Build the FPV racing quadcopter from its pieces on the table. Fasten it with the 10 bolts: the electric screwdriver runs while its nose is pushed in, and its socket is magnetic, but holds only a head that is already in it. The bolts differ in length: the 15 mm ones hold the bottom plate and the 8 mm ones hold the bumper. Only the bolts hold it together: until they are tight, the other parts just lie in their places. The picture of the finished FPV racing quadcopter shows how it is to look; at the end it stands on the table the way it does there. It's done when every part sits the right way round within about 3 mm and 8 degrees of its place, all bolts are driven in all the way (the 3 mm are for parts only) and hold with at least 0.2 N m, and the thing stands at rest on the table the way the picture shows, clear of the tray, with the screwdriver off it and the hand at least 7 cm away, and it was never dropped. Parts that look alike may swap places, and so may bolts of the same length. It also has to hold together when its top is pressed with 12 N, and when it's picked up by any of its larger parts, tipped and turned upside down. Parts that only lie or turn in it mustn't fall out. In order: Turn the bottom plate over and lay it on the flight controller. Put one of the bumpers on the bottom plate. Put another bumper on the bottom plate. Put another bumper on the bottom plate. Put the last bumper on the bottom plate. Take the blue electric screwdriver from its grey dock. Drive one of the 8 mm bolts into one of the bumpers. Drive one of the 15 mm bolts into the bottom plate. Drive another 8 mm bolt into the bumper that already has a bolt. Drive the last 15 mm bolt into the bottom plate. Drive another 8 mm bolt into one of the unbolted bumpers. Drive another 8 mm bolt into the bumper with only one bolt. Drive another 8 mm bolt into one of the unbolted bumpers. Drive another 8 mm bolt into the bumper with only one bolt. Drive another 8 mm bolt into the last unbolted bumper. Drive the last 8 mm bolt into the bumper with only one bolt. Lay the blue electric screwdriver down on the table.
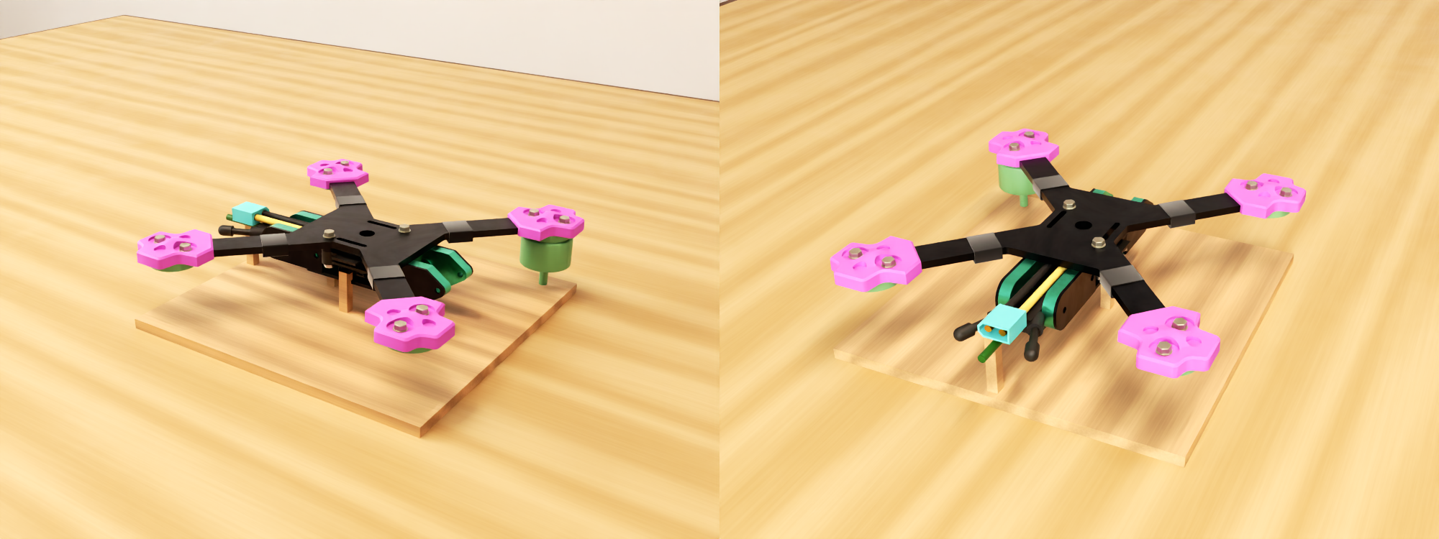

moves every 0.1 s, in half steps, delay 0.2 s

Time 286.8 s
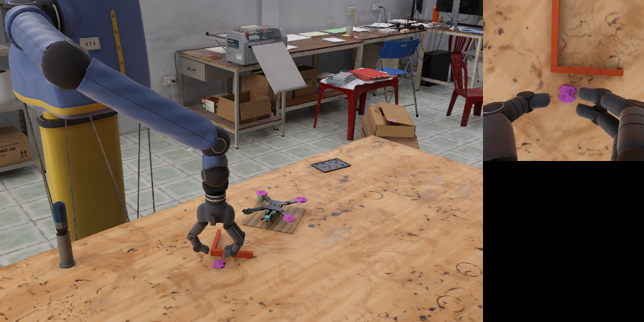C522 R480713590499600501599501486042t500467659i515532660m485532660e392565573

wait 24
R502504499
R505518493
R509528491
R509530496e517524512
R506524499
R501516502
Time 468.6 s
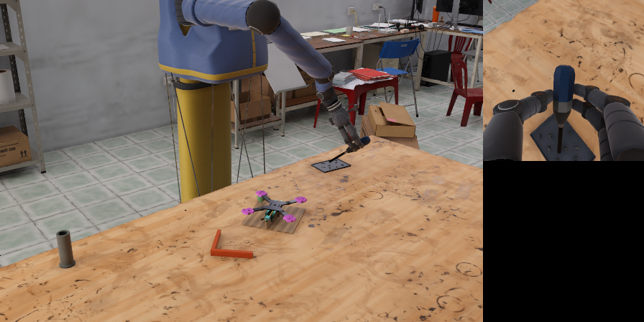C522 R624694774554583487475501403028t500473676i515524678m485524678e518554720

R488508508
R488504508e489516492
R490500507e481524489
R491498504e478528486
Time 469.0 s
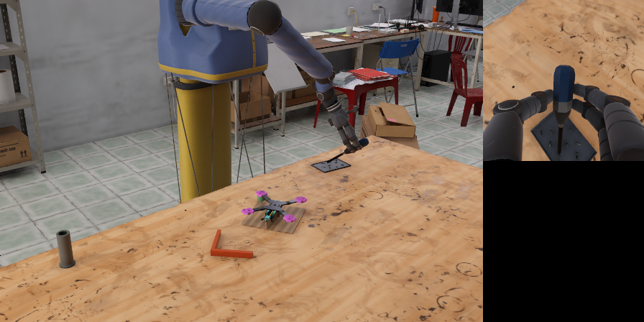C522 R622696776552585487475500403028t500473676i515524678m485524678e519556720

R489502505e478532486
R492500506
R495494503
R497498504
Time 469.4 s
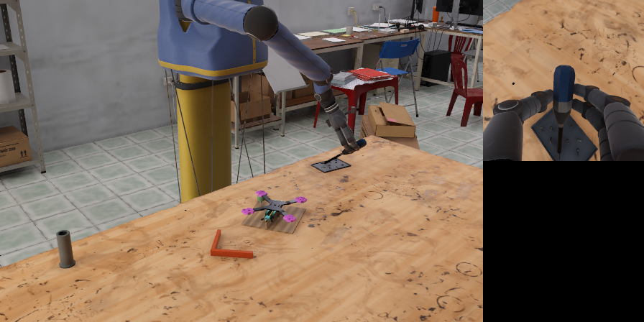C522 R620697776552585487475500403028t500473676i515524678m485524678e515561718

R497500504
R497498504
hold
hold
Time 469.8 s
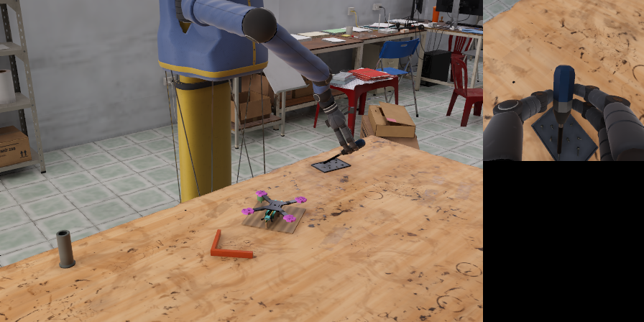C522 R619697777552585487475500403028t500473676i515524678m485524678e515561718

hold
hold
R498498496501504502500
R497500484501512502500
R491502473501522502500
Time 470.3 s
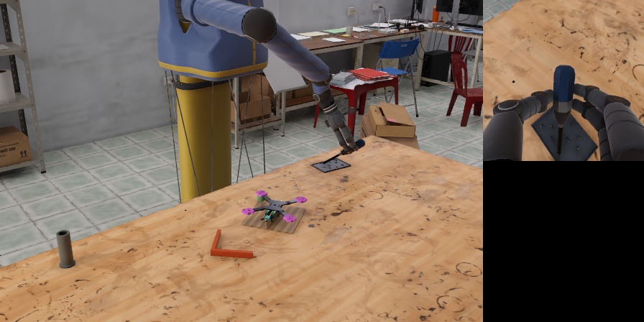C522 R619698776551585487475500403028t500473676i515524678m485524678e515561718

R485502465502528504500
R482502462500530504500
R479500461500530504500
R476502465502532504500
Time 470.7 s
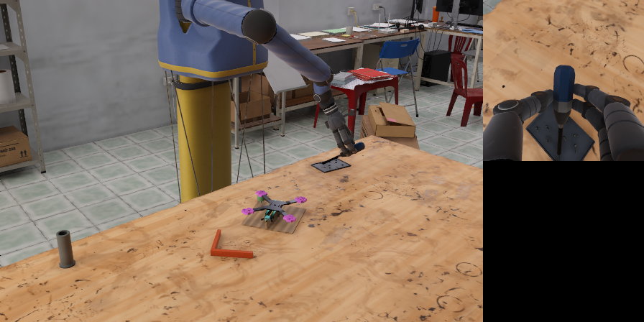C522 R617699769547586480460501409028t500473676i515524678m485524678e515563718

R475502466502532504500
R471502467500532504500
R470498470500530504500m500482494
R469498477502528504500
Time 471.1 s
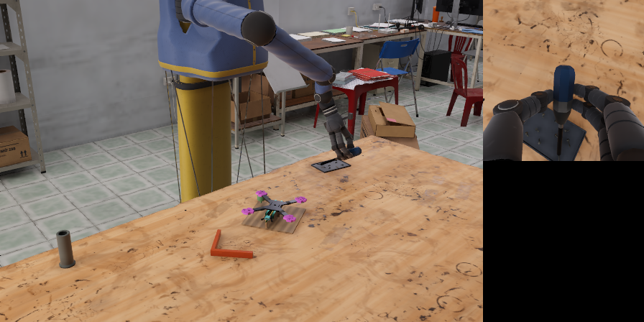C522 R611700760538588471438501422028t500473676i515524678m485524678e514565717

R471498481502526504500
R476498487502518504500
R489496496499508503500
hold
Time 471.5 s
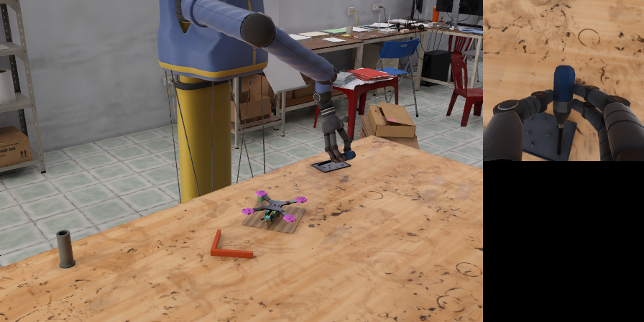C522 R605700755531589467425501433028t500473676i515524678m485524678e513566717

hold
hold
R499496503
hold
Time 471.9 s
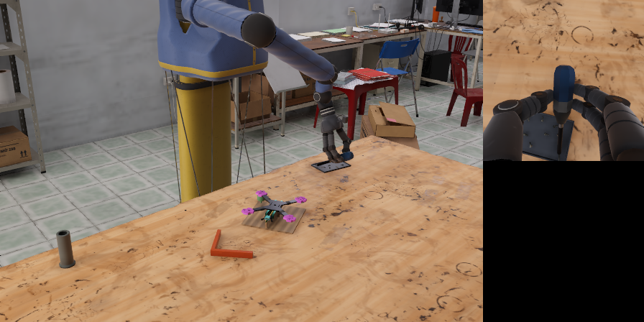C522 R604700755529589466424500435028t500473676i515524678m485524678e514566718

hold
hold
hold
hold
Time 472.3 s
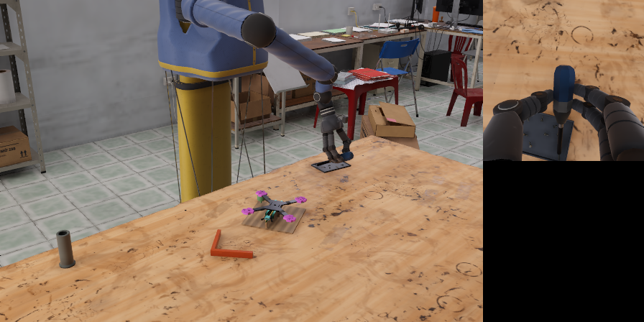C522 R604701755529589466424500435028t500473676i515524678m485524678e514566718

hold
hold
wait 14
R493496499500506500500
R483496493500514500500
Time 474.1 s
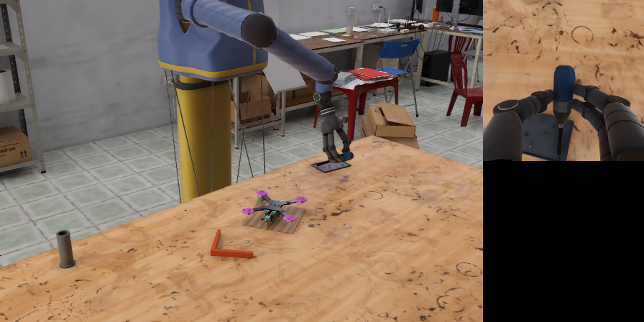C522 R604701755529589466424500435028t500473676i515524678m485524678e514566718

R476498487503518501500e495500498
R472498484501520502500
R479496488501516502500
R491494500500506500500
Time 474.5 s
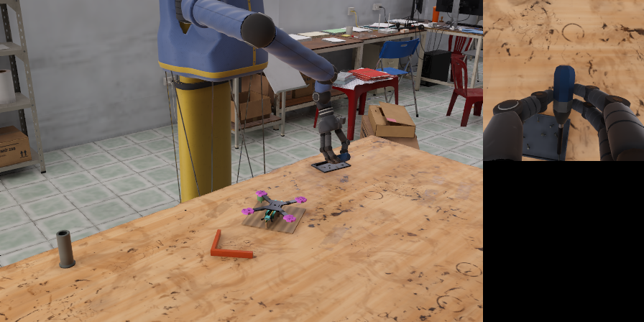C522 R599701752524590463416500446028t500473676i515524678m485524678e514566717

R501500506501496502500
R505502511502492504500
R506504508504492503500
R505506506506494504500
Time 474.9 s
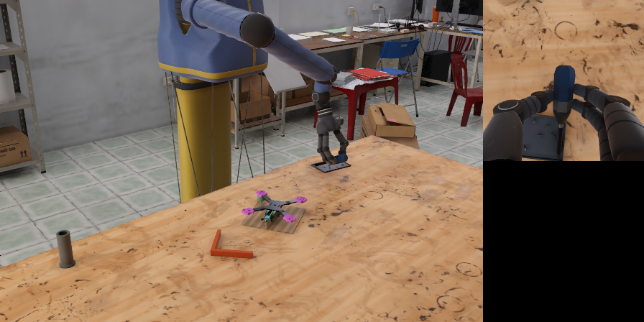C522 R599701752524591465417500444028t500473676i515524678m485524678e513566717

R504508503508498507500
R504510503511500508500
R503510501511498508500
R501510502510498506500
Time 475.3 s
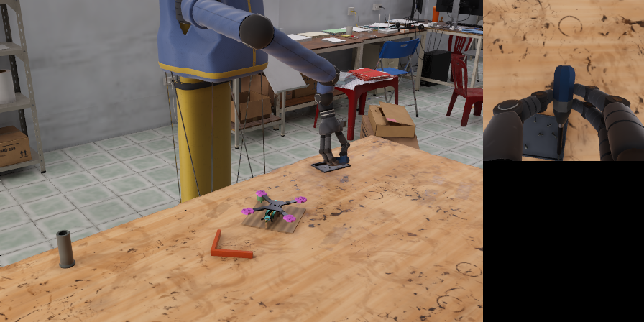C522 R600703751521593470418500443028t500473676i515524678m485524678e512567716

R502506499507500505500
R503498496
R505490496
R504484494
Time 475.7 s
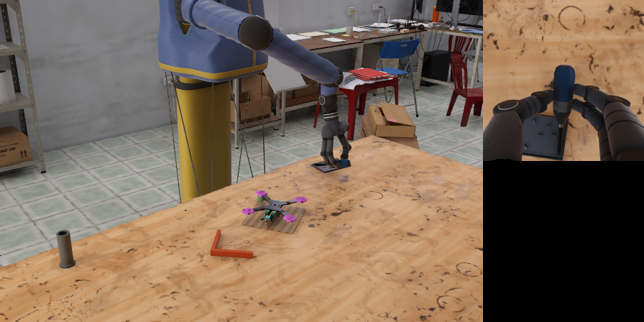C522 R601705750517595475418499442028t500473676i515524678m485524678e512568716

R507482492
R515482490
R522484490
R525488492
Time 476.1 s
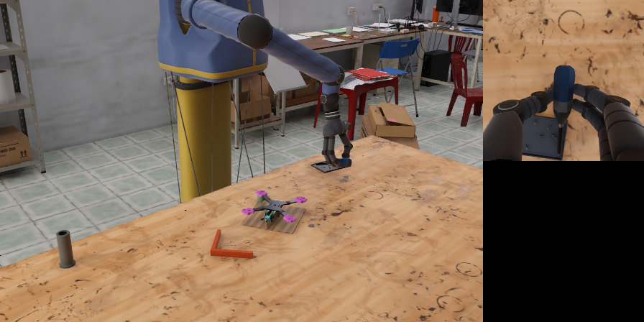C522 R603703748517595475418500443028t500473676i515524678m485524678e511566716

R520492495
R509494500
hold
hold
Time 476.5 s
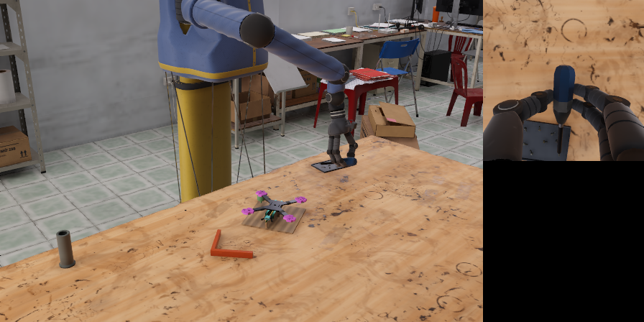C522 R606702747517595475418499443028t500473676i515524678m485524678e513566717

hold
hold
hold
Rm500481493
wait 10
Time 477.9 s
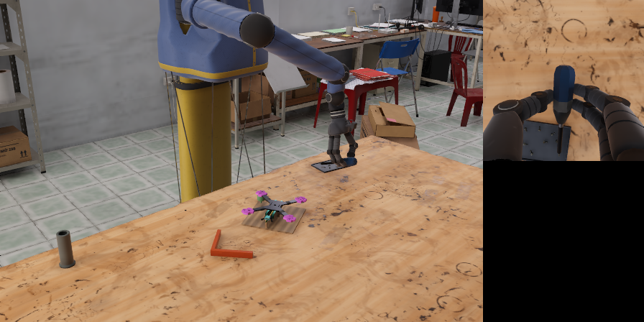C522 R606702747517595475418500442028t500473676i515524678m485524678e513565717

hold
hold
hold
hold
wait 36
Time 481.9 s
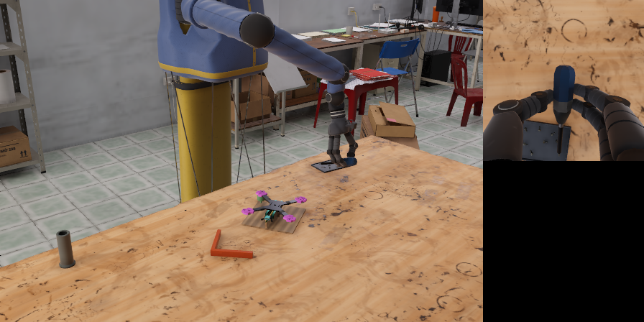C522 R606702747517595475418500442028t500473676i515524678m485524678e513565717

hold
hold
hold
hold
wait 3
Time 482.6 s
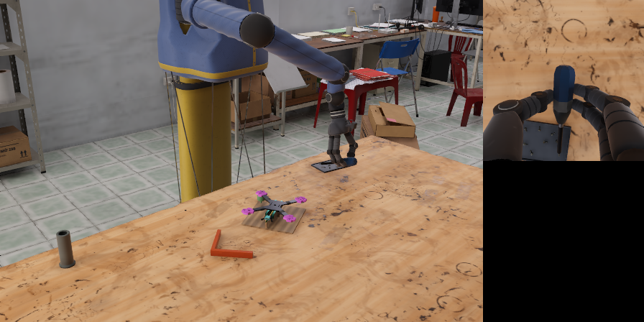C522 R606702747517595475418500442028t500473676i515524678m485524678e513565717

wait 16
R499490503
R499476503
R498462501
R496452497502502499500
R493452495500510500500
R492456493500522500500
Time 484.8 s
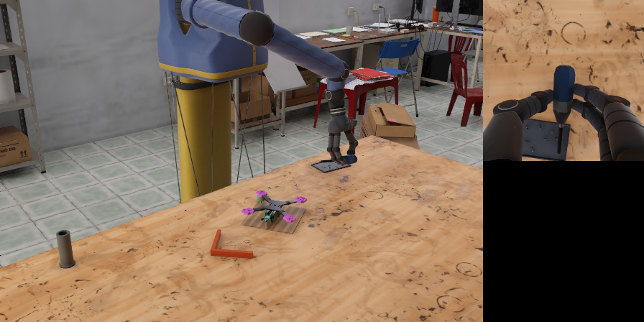C522 R606696746518595475418500443028t500473676i515524678m485524678e511562716

R493460495500534500500
R489456492501548502500e524480513
R487446491499562503500e543440526
R485434487499572503500e555404540
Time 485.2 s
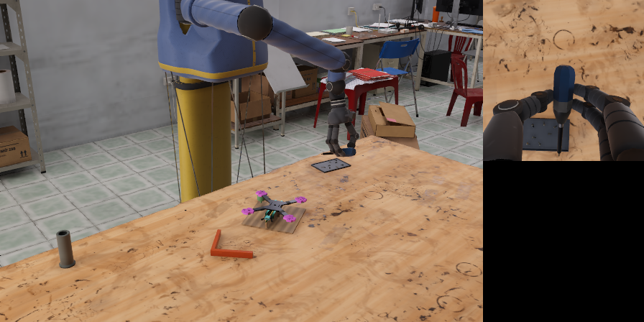C522 R604687744511595472407500464028t500473676i515524678m485524678e513557716

R485426483498576501500e553388545
R477430480499578503500e541398544
R477422476501580502500e533400542
R477428476501580502500e523424533
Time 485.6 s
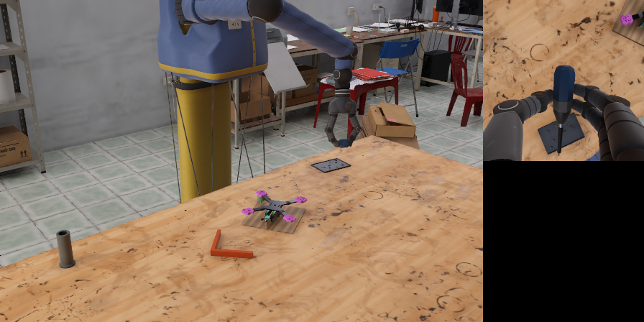C522 R599674740495595469401500517028t500473676i515524678m485524678e522536725

R478430473499580503500e515434531
R477436471499580503500e504454518
R476438469501580502500e498456514
R470440466501580502500e486466502
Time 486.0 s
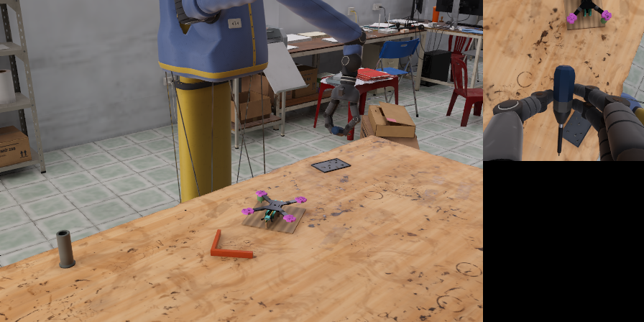C522 R594660735478595477427499568028t500473676i515524678m485524678e524521730

R467446463500578500500e479466499
R459456460500578500500e468482484
R454462456501578502500e461488479
R450474451501578502500e453498472
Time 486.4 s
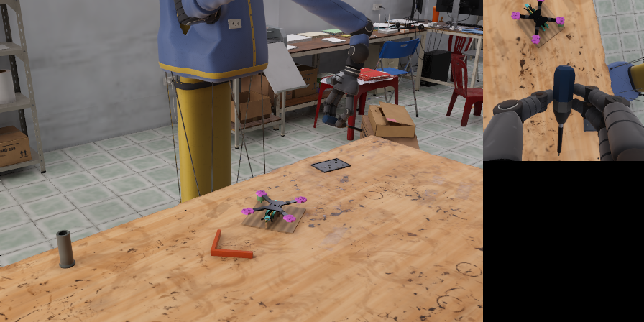C522 R588651728470595491469499595028t500473676i515524678m485524678e518513729

R449480449500578500500
R446486448500578500500e427528451
R445490446500578500500
R446492448501578502500
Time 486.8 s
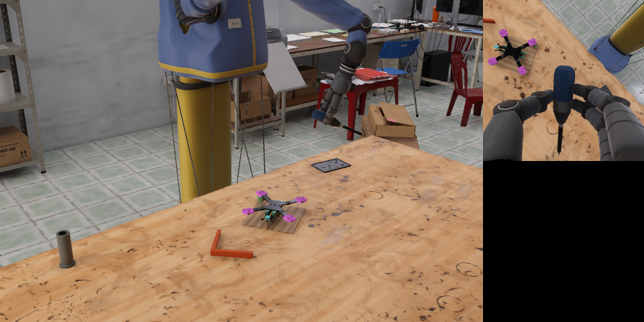C522 R577646718469595509526499596028t500473676i515524678m485524678e504514720

R446496448505576506500e433528463
R450496451513574514500e469520482
R453494454522570518500e494518492
R451498455528570517500e489536487
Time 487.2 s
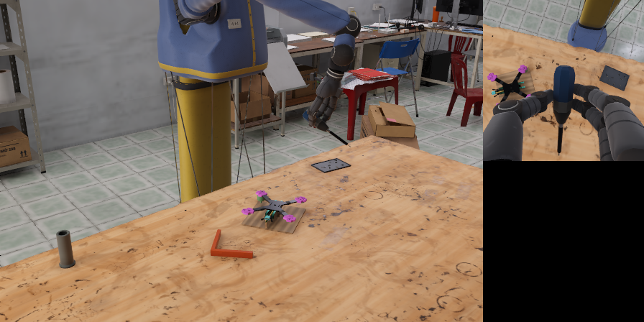C522 R566646707476593528574499567028t500473676i515524678m485524678e489519712

R451498453533570513500e473540480
R445500451534570510500
R446496453533566504500e429558468
R451498459531560500500
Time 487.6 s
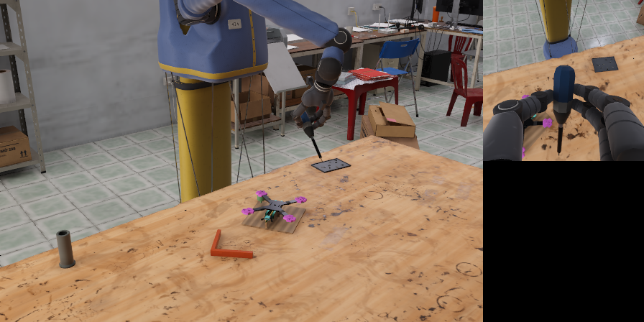C522 R556646697488581557598500521028t500473676i515524678m485524678e480526708

R454496464528556498500
R458498469524554495500
R460502473522550491500
R463502474522546490500
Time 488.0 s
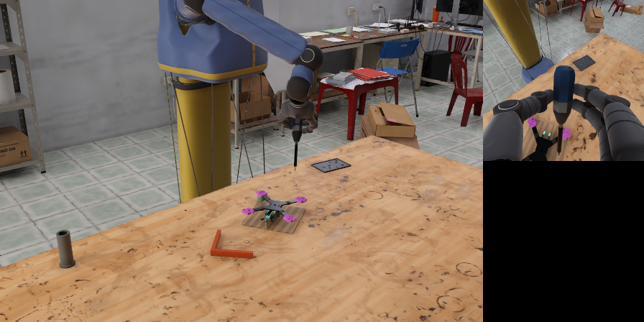C522 R546645687520566573596501473028t500473676i515524678m485524678e454541701

R466502476519544489500
R470504479517542490500
R472502483516540488500e374580521
R473502482515540486500e373568528
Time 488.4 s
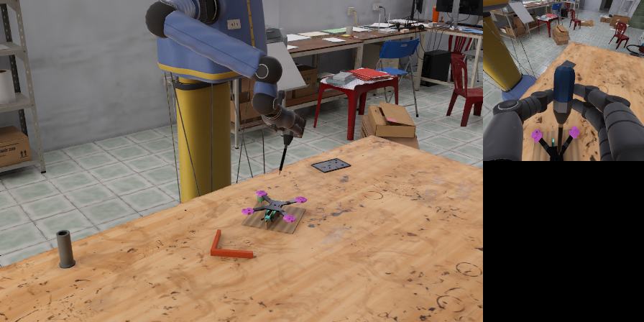C522 R540646681547553571583501444028t500473676i515524678m485524678e425560701

R471504481514542482500e363562539
R467506483513544481500e362560549
R467504483513546481500e370548554
R472506484509542482500e393534549
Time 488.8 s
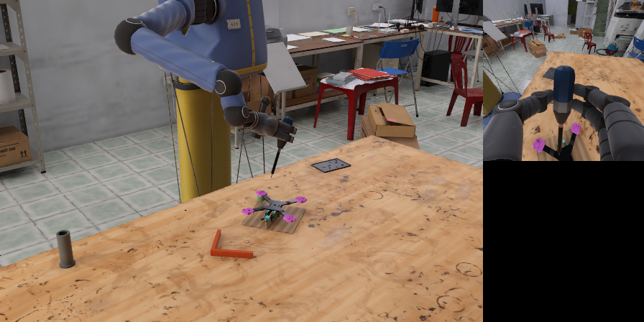C522 R533648676570540559564501423028t500473676i515524678m485524678e397572709

R479508488507538483500
R484508490505534482500e432530539
R481510489505534482500
R485514492505536482500
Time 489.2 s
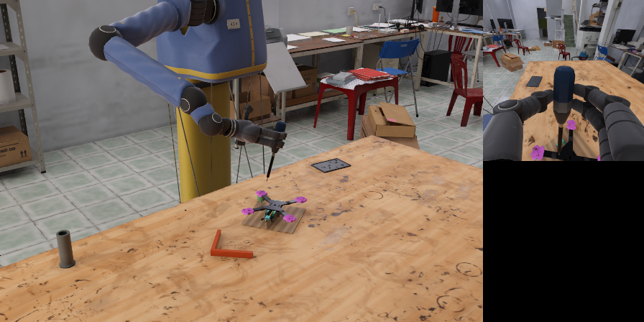C522 R529650672585531543545501410028t500473676i515524678m485524678e378578718

R488522497505536482500
R491524500504538480500i500481493
R494526501503538479500
R496524502501534479500
